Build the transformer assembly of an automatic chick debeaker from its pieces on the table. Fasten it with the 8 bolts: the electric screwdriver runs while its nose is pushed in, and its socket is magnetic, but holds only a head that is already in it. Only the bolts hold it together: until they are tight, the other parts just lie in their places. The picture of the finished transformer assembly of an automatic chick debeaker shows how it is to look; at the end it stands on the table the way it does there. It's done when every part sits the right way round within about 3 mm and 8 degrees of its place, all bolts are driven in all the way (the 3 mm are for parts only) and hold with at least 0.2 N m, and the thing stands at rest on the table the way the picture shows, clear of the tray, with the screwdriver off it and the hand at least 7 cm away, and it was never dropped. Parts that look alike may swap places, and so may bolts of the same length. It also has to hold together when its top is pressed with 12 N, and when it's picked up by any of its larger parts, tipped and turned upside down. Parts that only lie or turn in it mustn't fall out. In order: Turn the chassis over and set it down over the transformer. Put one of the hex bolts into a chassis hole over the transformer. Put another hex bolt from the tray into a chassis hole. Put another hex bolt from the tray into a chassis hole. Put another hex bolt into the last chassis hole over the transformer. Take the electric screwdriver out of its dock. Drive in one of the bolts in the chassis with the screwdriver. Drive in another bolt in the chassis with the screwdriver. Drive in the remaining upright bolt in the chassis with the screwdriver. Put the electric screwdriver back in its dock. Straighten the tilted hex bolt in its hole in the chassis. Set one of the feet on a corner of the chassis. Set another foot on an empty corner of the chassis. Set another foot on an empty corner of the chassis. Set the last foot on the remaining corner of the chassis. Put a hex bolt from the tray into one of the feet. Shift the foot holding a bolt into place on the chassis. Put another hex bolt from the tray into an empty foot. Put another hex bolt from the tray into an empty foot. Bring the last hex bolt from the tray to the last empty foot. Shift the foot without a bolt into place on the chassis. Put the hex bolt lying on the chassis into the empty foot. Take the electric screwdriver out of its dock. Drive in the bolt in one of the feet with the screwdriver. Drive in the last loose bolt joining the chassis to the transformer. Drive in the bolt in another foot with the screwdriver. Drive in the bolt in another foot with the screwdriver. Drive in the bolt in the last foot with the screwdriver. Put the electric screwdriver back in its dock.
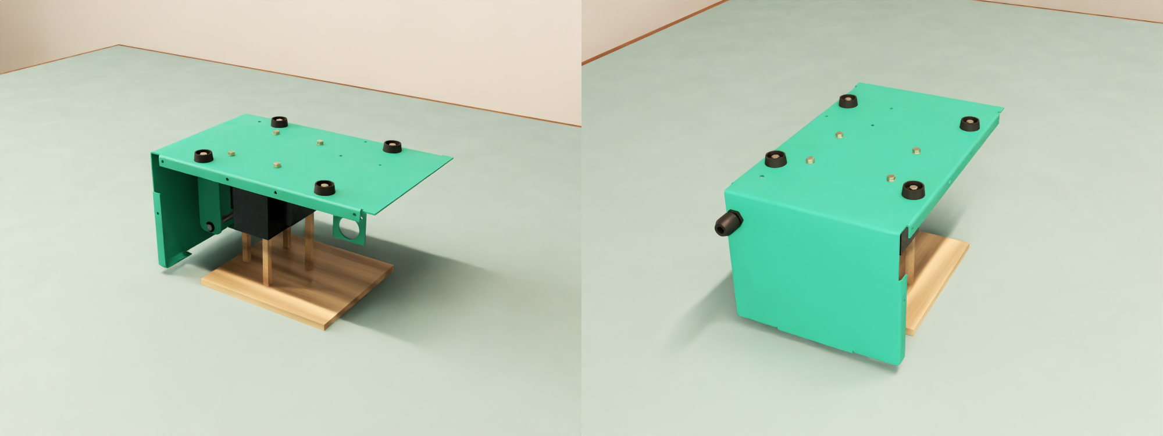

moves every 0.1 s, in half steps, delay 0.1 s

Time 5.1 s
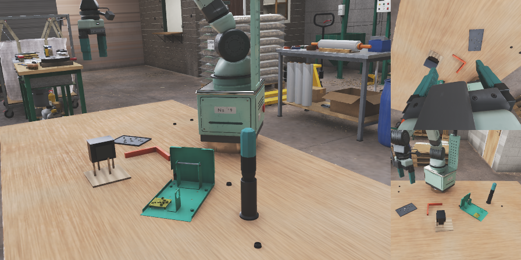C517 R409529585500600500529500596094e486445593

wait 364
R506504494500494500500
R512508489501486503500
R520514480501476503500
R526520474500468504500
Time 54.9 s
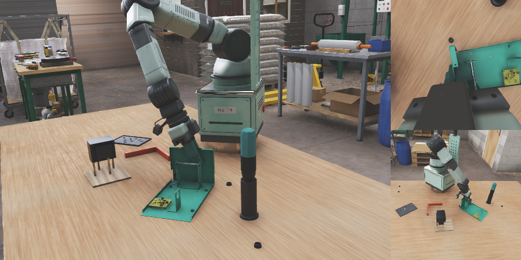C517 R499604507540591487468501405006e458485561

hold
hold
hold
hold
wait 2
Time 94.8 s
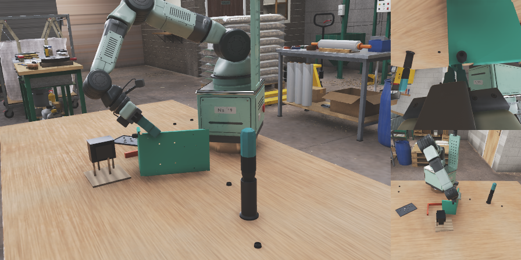C517 R467581522571570504479516596009e453485574

R500426500493502496500
R502424501485504493500
R506432502477506488500
R507446504472508485500
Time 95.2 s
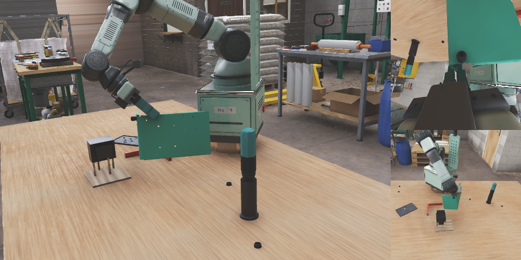C517 R468568522574568496482525595009e455478579

R507458504470508484500
R505466503468508482500
R502472504467510484500
R501476506466512486500
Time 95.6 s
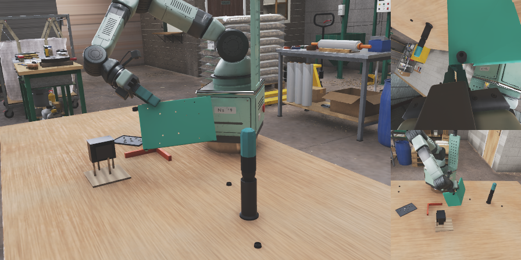C517 R469559523580555476492549587009e454477592

R498478503468512487500
R493480503467514489500
R492482502468514491500
R489486503468516494500
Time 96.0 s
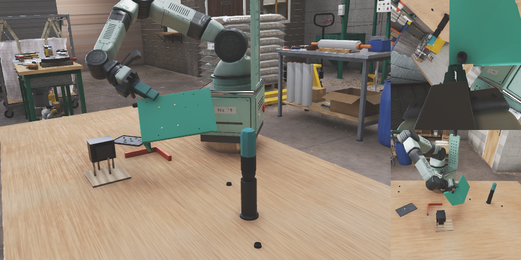C517 R468555524580539454506571570009e451483609

R486488503468518494500
R482490505469520497500
R481490504469520500500
R477490507471522501500
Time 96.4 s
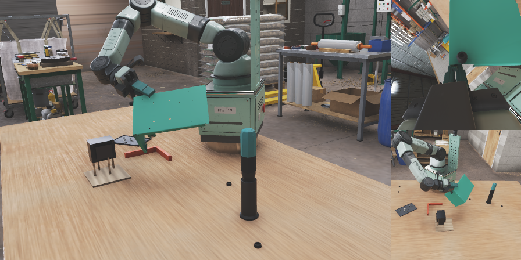C517 R465553524573527437515583553009e450488619

R474490507471524501500
R470490510470524502500
R471492512473524505500
R468492513475526506500
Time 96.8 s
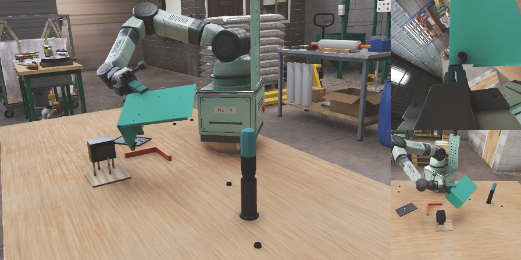C517 R459552526559514421520593531009e452497633

R465492514476528508500
R464492515477528509500
R465492518479528511500
R465492523481530512500
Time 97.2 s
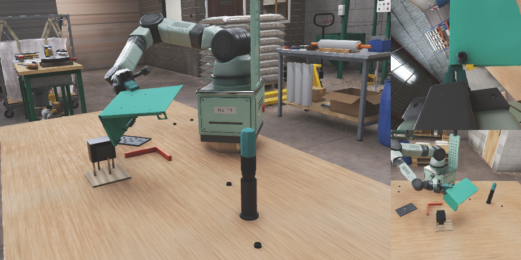C517 R452551529540504408518598512009e456507646

R462494526484530511500
R461494528485530512500
R460494529486532515500
R463496533489532514500
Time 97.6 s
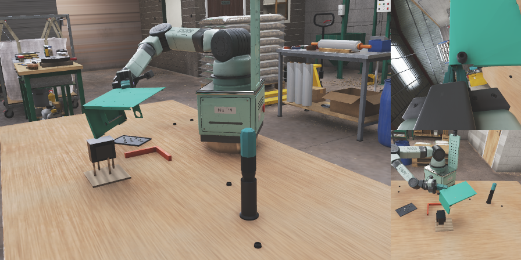C517 R442550535513497401508600498009e467521662

R461496535490532515500
R460500537491530514500
R461506539493532515500
R462522538495532516500
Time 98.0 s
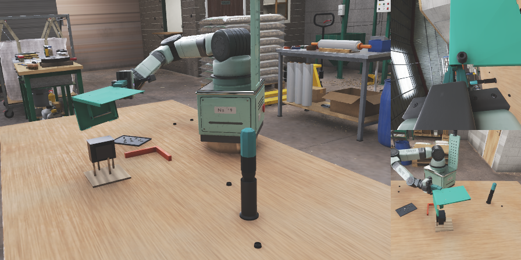C517 R434550542492494401498600494009e475530669

R467542534494528513500
R477558526495520511500
R490560512
R499550502
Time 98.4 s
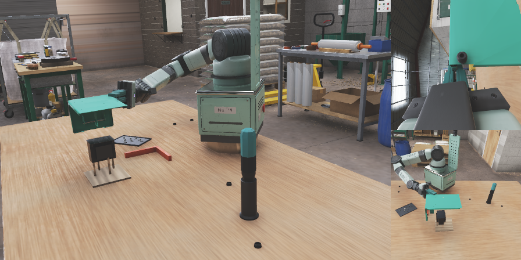C517 R428561549474491404488599494009e486548673

R498536499
R500520500
hold
hold
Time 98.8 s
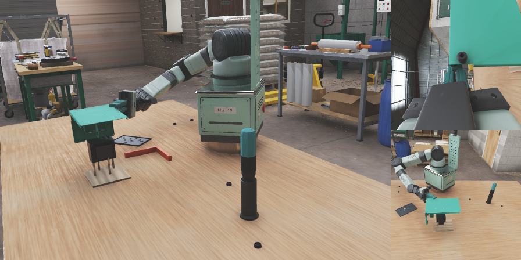C517 R428568549474491404488599494009e486553672

hold
hold
R501496498496502502500e487482499
R500496500495502504500
R500498500
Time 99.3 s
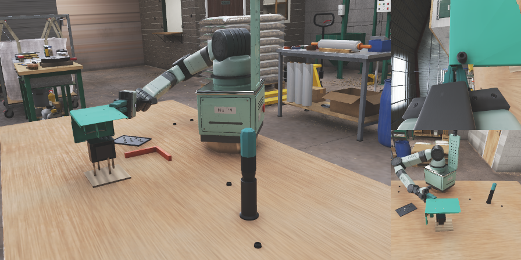C517 R428568549473491404488599494009e485551672

R500498500496498502500
hold
hold
hold
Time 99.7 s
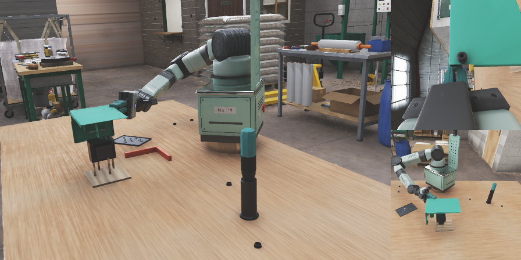C517 R428568549474490404488599493009e484550672

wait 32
R500502500
R500512500
R500526500497498505500
R500542500
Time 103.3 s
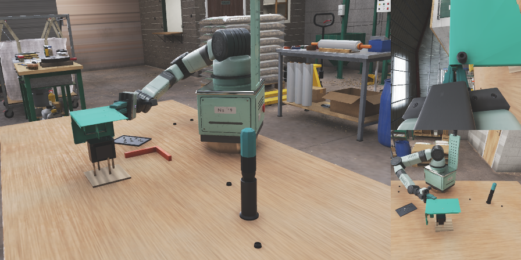C517 R428570549474490404488599493009e485551671

R501552498498496503500
R500556496
R502550494499498502500
R505540492
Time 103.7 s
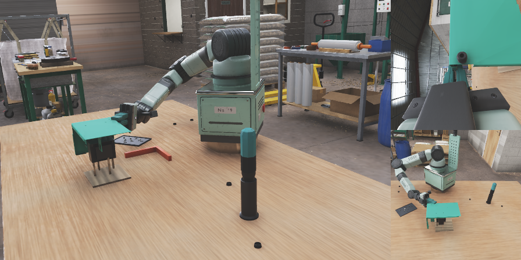C517 R428581549477489403486599492009e483556669

R505530492
R503520495496500502500
R502514497
hold
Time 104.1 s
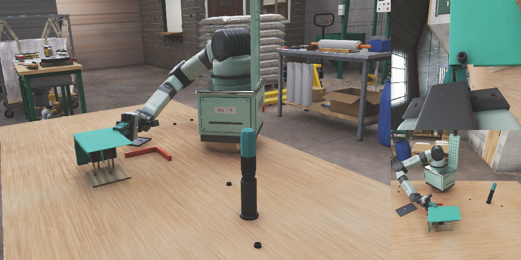C517 R429589547477490403487599493009e483560666

hold
hold
hold
Re512512500
Re512512500
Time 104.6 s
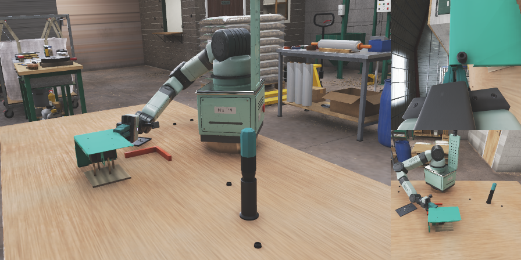C517 R429590547477490403487599493009e483561666

Re507508500
hold
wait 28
R500500500
R500502500496498502500
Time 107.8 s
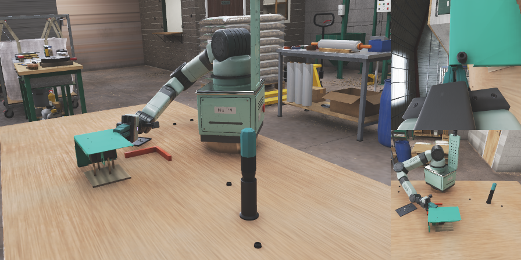C517 R429589547477490403487599493009e484562666

R501502498
R500500500
hold
hold
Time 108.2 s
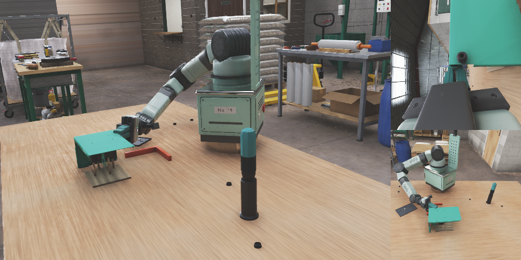C517 R429590547478489403487599492009e483562666

R500498500
hold
Re507508500
Re507508500
hold
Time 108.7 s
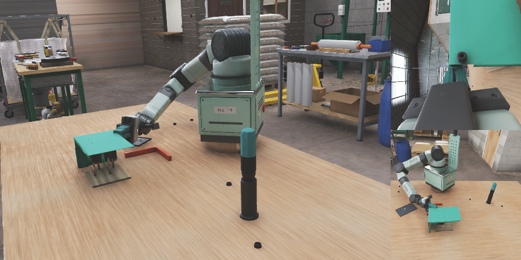C517 R429590547478489403487599492009e484563666

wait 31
R500498500497500501500
hold
hold
hold
hold
Re504506500
hold
hold
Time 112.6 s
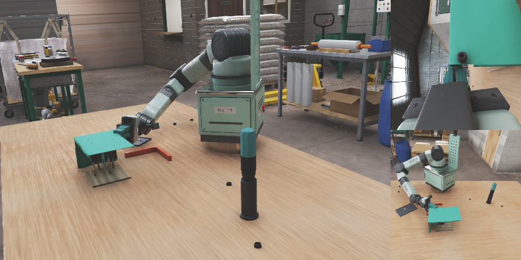C517 R429590547478489403487599492009e484563666

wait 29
R500498500499500502500
R500498500499502502500
hold
hold
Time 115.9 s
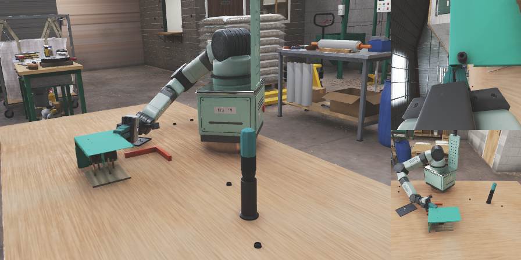C517 R429590547477490403487599492009e485563666

hold
hold
Re506504502
Re506504502
Re504504500
Re504504500
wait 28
R500500500501500498521
hold
hold
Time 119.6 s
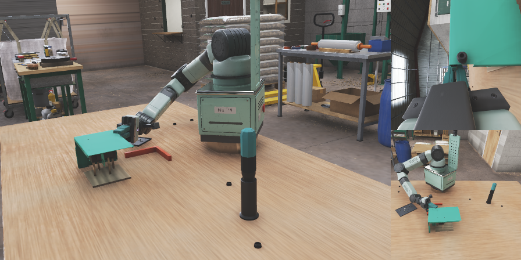C517 R429590547477490403488599493009e484563666

hold
hold
hold
hold
hold
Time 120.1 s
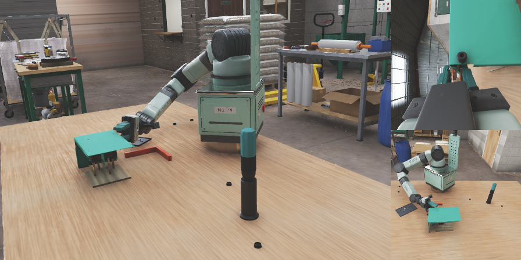C517 R429590547477490403488599493030e485563666

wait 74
R503500507
R505502518
R508504533
R510504549
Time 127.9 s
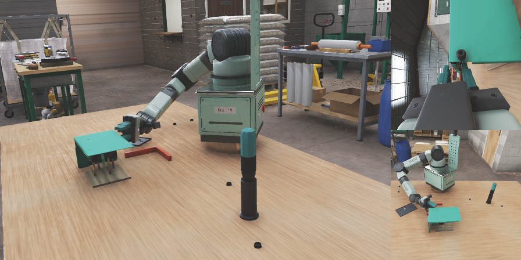C517 R430591551477490403488599493030e487562668

R513504555
R514502556
R513484551
R511460547502498501492
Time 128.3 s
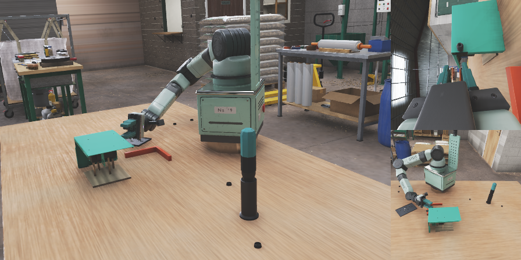C517 R433591561477490403488599493030e491558673

R509458541510494499500
R509476539518486497500
R508498536524480496500
R507514530529476495500
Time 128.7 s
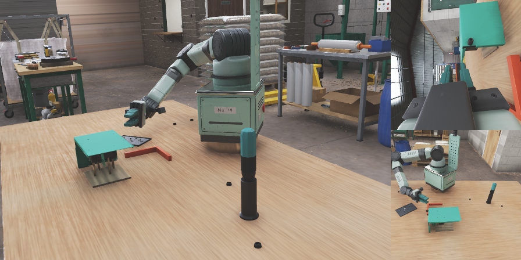C517 R435585571485503401489599504022e490537678

R506524528531476496500
R505526527532476499500
R505526527531476500500
R505524527529478502500
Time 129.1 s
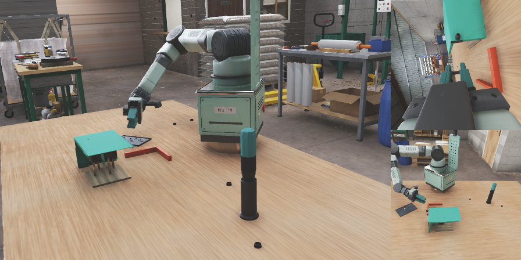C517 R436589577501523403489597523022e482522674

R505522529531478503500
R505522529531476503500
R505522529530478505500
R504522531529478506500
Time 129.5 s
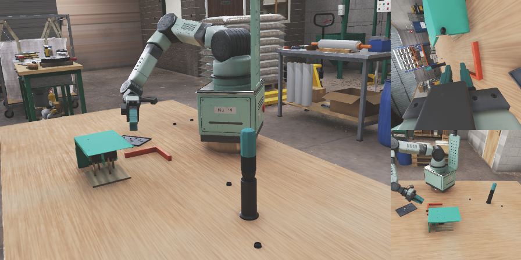C517 R437594583517545412481589542022e474509666

R503520533528478508500
R503518533530476509500
R503518533530476509500
R502516534529476511500
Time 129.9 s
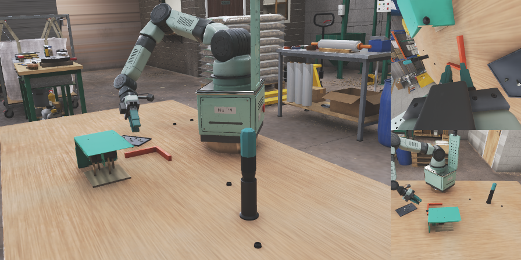C517 R438599591528566430466575557022e467496656

R501516536528476513500
R502514534526478514500
R502512534528478515500
R501512536528478515500
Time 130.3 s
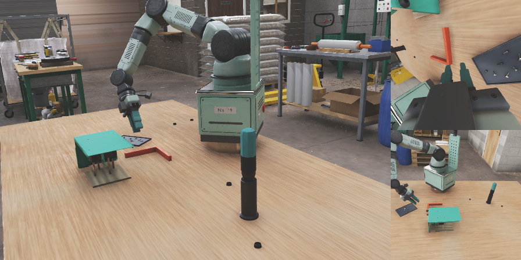C517 R439602598530580448450560563022e465490650

R498512537525478516500
R498510537524476518500
R496508536523478519500
R498508534522478521500
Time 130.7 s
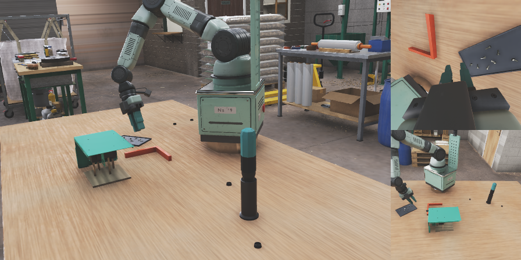C517 R438604606526591469433540562022e463482641

R496506536522478521500
R496504536521478523500
R496508536521478523500
R495514535520476524500
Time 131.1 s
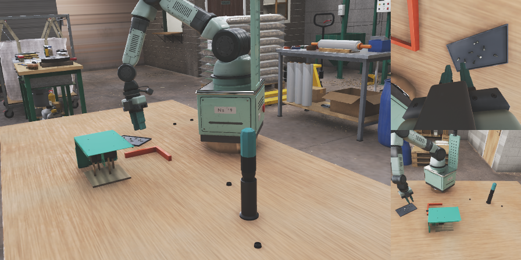C517 R438606614514598488418518554022e463475633

R495524527515480521500
R496538521512486515500
R499542513507492507500
R500534504
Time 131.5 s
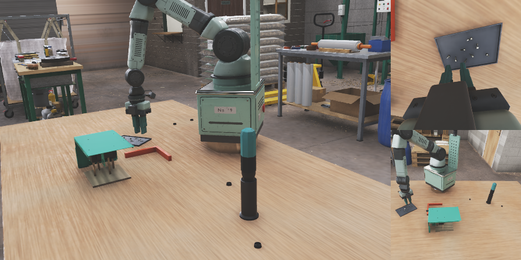C517 R437613619501600499410501544022e459475623

R500520500
hold
hold
hold
hold
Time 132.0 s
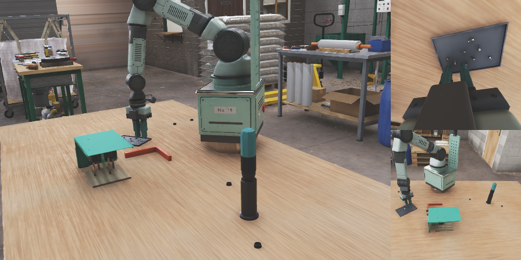C517 R437616620501600500410501543022e456478621

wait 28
R500500500499500502496
hold
R500502500500500500500
R499502502501500498496
R499504502
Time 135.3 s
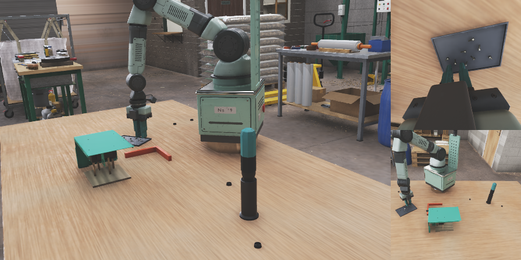C517 R437616620501600500410501543014e456479621

R500506500
R500510500
R500510500
R500508500500500500496
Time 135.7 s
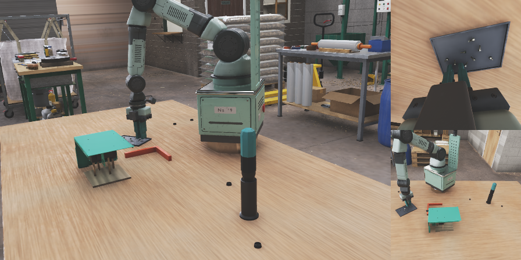C517 R437618620501600500410501543014e455480621

R499506502
R499502502499500502497
hold
R501502498500500500497
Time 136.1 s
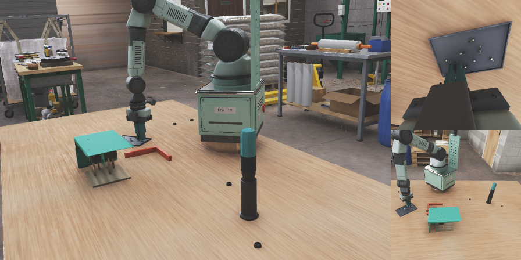C517 R437619620500600500410501543006e455481622

hold
hold
R502502501500500500506
hold
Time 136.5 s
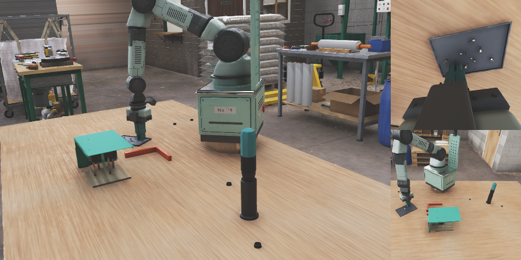C517 R437619620500600500410500543006e455481621

hold
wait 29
R500496500
R500486500
R500472500
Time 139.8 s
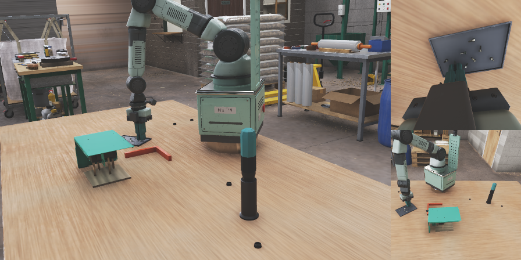C517 R437618620500600500410500543006e456479621

R501456498501498498500
R501440491504494498500
R500420481508490495500
R500414469511484493500
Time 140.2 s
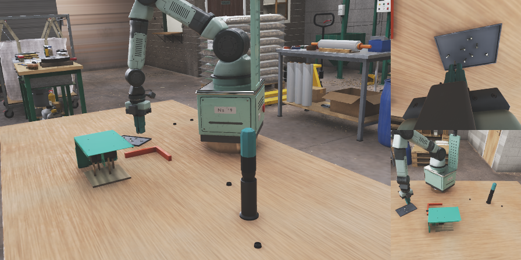C517 R437607619501600502409500541006e463468619

R498420461517476492500
R498428454520472491500
R499436452521472492500
R499444452520472494500
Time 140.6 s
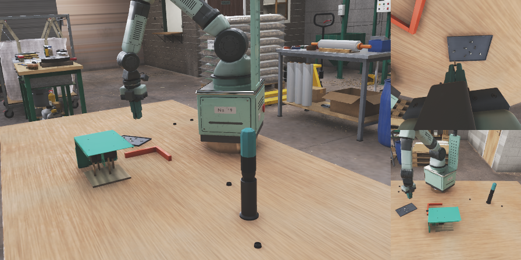C517 R437589610505599516403502523006e470457605

R498452454521472497500
R498458451523472498500
R497466453523472498500
R495470452523472498500
